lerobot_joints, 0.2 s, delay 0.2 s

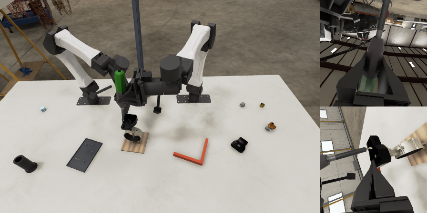R joints 65 -19 134 8 120 -88, 317 -35 199, 76 46 -47, -25 -46 -85, 0. L joints 27 -3 106 -6 25 -9, 351 -18 313, -3 -100 -5, 100 -3 5, 30. Camera 752 130 717, -66 -3 -75, -1 100 -3
{"right_j1.pos": 65.3, "right_j2.pos": -19.3, "right_j3.pos": 133.8, "right_j4.pos": 8.0, "right_j5.pos": 119.7, "right_j6.pos": -87.9, "right_grip.pos": 0, "left_j1.pos": 27.0, "left_j2.pos": -3.4, "left_j3.pos": 105.8, "left_j4.pos": -5.6, "left_j5.pos": 25.3, "left_j6.pos": -9.0, "left_grip.pos": 40}

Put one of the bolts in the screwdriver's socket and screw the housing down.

{"right_j1.pos": 65.3, "right_j2.pos": -19.3, "right_j3.pos": 134.3, "right_j4.pos": 7.9, "right_j5.pos": 119.7, "right_j6.pos": -87.9, "right_grip.pos": 0, "left_j1.pos": 27.0, "left_j2.pos": -3.4, "left_j3.pos": 109.2, "left_j4.pos": -8.5, "left_j5.pos": 25.0, "left_j6.pos": -9.4, "left_grip.pos": 27}
